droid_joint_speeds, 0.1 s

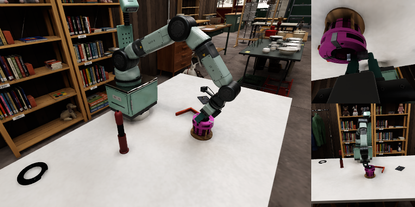R joints -8 58 -5 84 9 71 3, 441 31 126, -53 3 -85, -6 -100 0, 25. Camera 724 -660 628, -55 67 -50, 78 63 -3

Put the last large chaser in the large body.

[0.00, 0.04, 0.00, -0.01, 0.00, -0.03, 0.00, 1.00]
